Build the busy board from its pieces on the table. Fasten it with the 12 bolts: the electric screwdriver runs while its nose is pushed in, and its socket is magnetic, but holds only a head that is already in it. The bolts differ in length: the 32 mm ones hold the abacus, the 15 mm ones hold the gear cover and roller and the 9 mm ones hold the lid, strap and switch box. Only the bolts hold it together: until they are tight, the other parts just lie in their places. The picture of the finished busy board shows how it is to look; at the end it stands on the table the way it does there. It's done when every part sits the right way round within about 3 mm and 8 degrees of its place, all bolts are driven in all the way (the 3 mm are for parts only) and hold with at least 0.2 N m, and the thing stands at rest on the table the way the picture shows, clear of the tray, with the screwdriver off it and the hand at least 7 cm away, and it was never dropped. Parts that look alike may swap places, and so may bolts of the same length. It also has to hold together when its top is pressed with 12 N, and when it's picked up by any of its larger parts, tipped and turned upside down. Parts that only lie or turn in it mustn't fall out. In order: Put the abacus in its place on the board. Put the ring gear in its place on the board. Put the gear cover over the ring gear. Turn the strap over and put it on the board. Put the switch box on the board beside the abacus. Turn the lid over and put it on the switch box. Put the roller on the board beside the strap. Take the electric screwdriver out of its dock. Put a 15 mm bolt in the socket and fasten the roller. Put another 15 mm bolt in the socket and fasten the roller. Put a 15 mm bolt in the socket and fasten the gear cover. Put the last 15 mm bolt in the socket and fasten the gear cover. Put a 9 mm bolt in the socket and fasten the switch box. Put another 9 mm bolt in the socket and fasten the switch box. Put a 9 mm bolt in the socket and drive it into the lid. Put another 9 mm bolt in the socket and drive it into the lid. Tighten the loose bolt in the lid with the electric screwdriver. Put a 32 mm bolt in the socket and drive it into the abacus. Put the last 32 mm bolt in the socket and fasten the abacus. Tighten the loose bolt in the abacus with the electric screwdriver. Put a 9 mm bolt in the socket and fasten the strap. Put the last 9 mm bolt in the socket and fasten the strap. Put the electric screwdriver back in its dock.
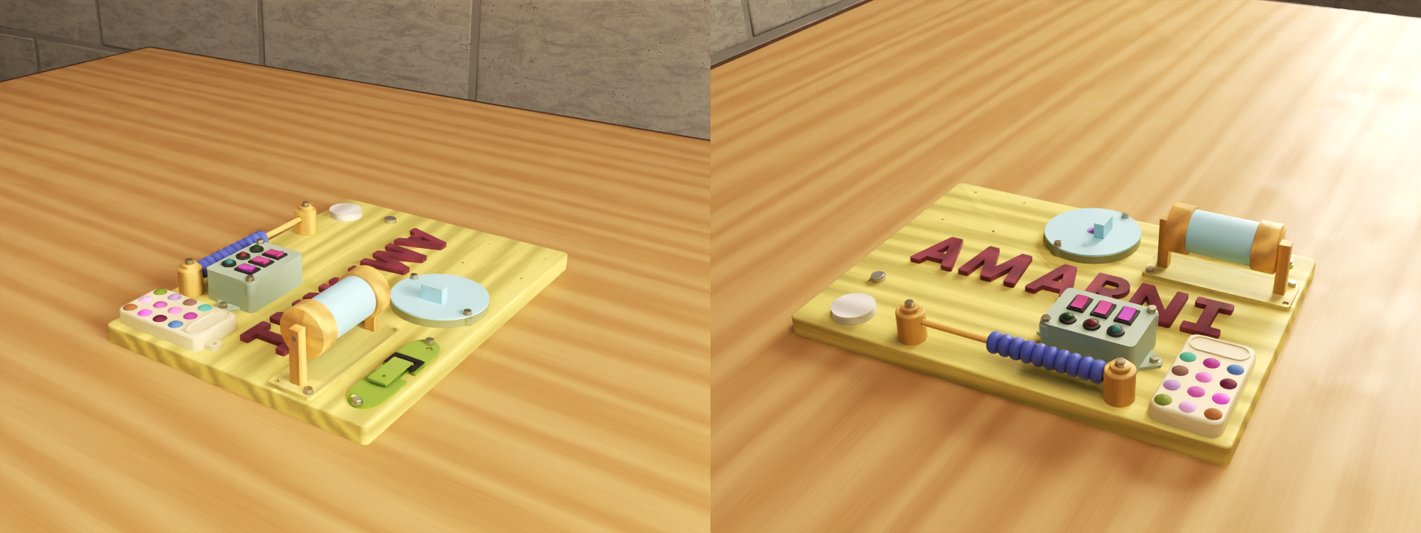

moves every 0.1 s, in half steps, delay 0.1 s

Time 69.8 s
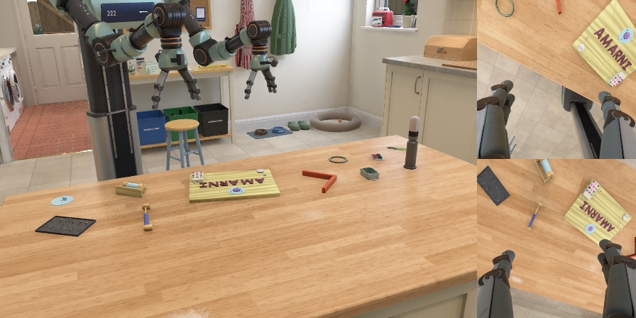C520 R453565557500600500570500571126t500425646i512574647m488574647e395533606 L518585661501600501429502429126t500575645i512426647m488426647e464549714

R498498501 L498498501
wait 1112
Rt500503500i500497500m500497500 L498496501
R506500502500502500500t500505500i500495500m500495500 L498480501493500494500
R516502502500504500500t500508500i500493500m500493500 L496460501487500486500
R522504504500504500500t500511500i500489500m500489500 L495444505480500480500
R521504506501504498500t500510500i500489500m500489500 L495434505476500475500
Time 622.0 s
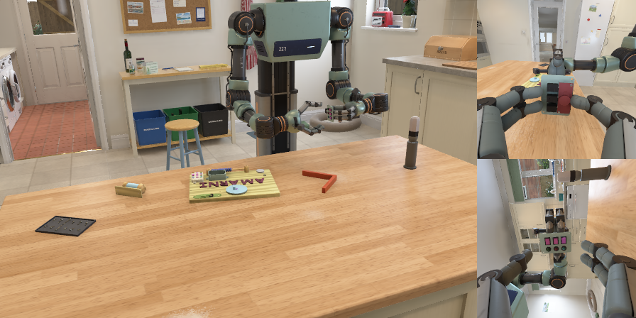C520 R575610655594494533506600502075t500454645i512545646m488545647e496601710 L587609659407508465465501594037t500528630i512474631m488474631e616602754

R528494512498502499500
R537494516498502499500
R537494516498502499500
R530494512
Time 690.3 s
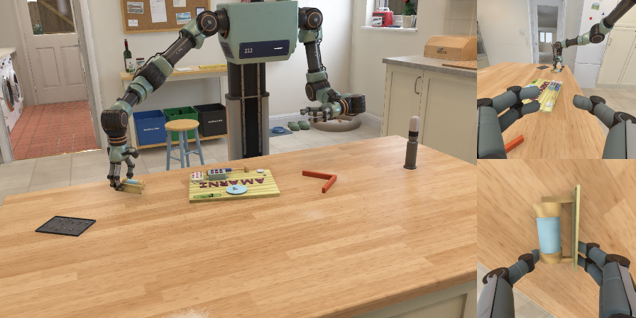C520 R393646595500600502466502406048t500468645i512533646m488533646e411567669 L561607650407508465465501594044t500531630i512470631m488470631e590600745

hold
R501496502
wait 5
Lt500505505i500495505m500495505
Lt500518514i500481514m500481514
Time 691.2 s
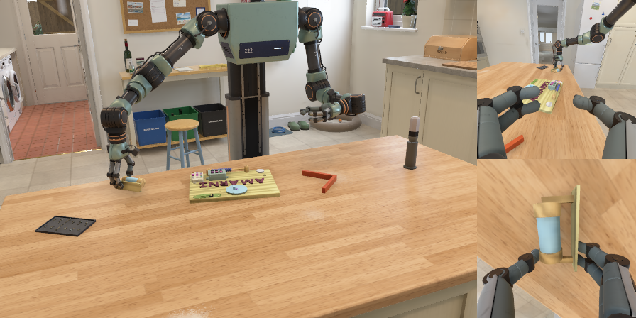C520 R393645595501600502466502406048t500468645i512533646m488533646e410566670 L561607650407508465465501594044t500531630i512470631m488470631e590600745

Lt500533516i500466516m500466516
Lt500533511i500464510m500464510
Lt500523504
Lt500514499i500489499m500489499
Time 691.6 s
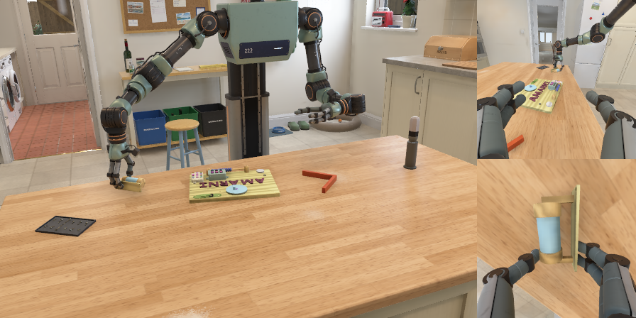C520 R393645595501600502466502406048t500468645i512533646m488533646e410566670 L561607649407508465465501594107t500561646i512437647m488437647e590600745

hold
hold
Li500499500
hold
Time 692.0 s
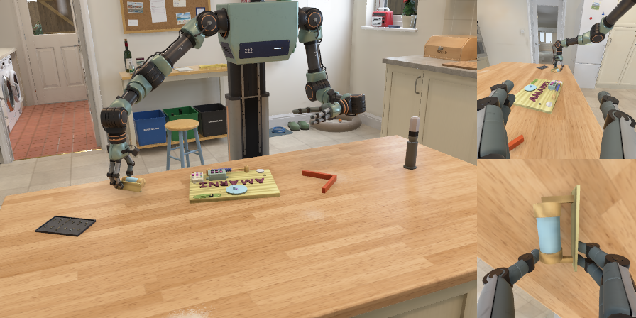C520 R393645595501600502466502406048t500468645i512533646m488533646e410566670 L561607649407508465465501594126t500575646i512427646m488427646e590600745

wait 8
R501490502 L503500497504498501500t500498501i500502501m500502501
R501474502 L509502482514490504500t500491503i500507502m500507502
R508456502 L518504465527482507500t500482505i500514504m500514504
R524442502501500498500 L522506450539474508500t500471506i500523505m500523505
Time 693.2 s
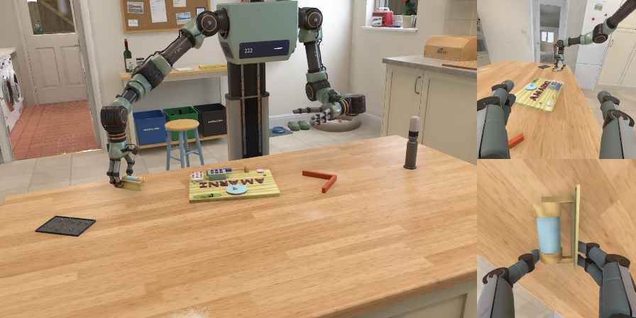C520 R393643595500600502466502406048t500468645i512533646m488533646e408565670 L561607647408509462462496592126t500573646i512428647m488428647e590600744

R547444502503504495500 L524506440545468508500t500473504i500521504m500521504
R572464503506506491500 L525506436547466510500t500473500i500522502m500522502
R589482501506506491500 L526506434549466511500t500487498i500511500m500511500
R596490499505508491500 L528506435549466511500t500487496i500512498m500512498
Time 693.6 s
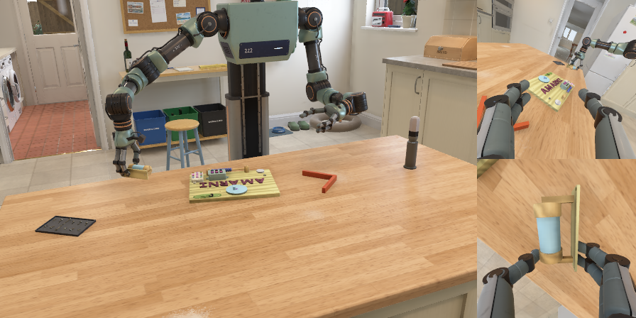C520 R402633595504600504464505407048t500468645i512533646m488533646e405562672 L566609635417518447445465576072t500541652i512452652m488453652e590600740

R598492497505508491500 L530504434547466509500t500494496i500507497m500507497
R598492499507506489500 L528504435547466509500t500521496i500495496m500496496
R598490499507508489500 L526504434549466511500t500509497i500499496m500499496
R596492497505508491500 L526504434549466511500
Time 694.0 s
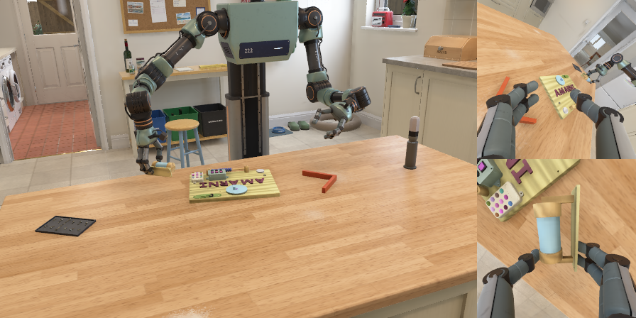C520 R424632594511599508460512409048t500468645i512533646m488533646e412569670 L572611619430533437433438542054t500534648i512462649m488463649e589599730

R598492497505508491500 L526506434549466511500t500492498i500505498m500505498
R595488501507506489500 L527506437547468510500t500496499i500505500m500505500
R594488504507506489500 L526502443543470509500t500495500i500505500m500505500
R596488503505508491500 L518500455535476507500t500495500i500505500m500505500
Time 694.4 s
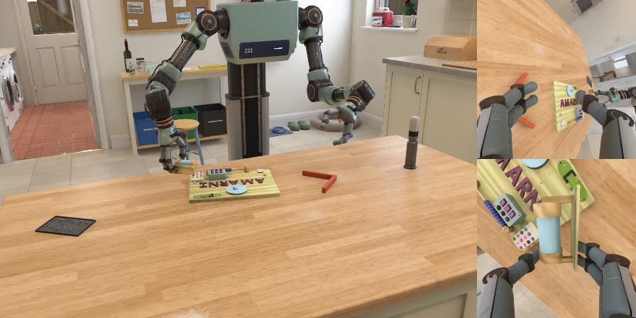C520 R444630594518598512455519412048t500468645i512533646m488533646e422576667 L578613604442551437434425500057t500538646i512463646m488464646e588595716

R595488502505508491500 L511500474522484504500t500495500i500505500m500505500
R595486502506508491500 L505498491510492501500t500495500i500505500m500504500
R595488502506508491500 Lt500494499i500504499m500504499
R597490501505506489500 Lt500486497i500510498m500510498
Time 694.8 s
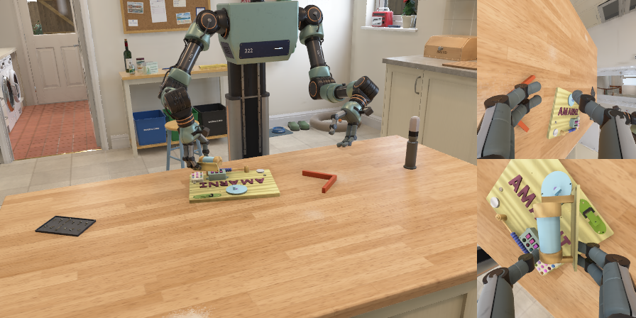C520 R465628594525596515452526416048t500468645i512533646m488533646e434582664 L581614597447561440438424478046t500532646i512469647m488470647e588591707

R595492501505506489500 Lt500499500i500501500m500501500
R595492501505508491500 Lt500503501m500498501
R593492502505508491500 Li500496501
R594490504506508491500
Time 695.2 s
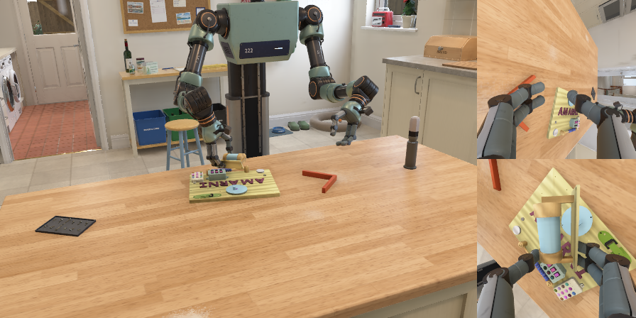C520 R486627593533593517450533420048t500468645i512533646m488533646e448586661 L581614597448561440438425478037t500527645i512473646m488473646e588591707

R592488504506508491500
R590492503505506491500
R593492502505506491500
R593492502505508491500
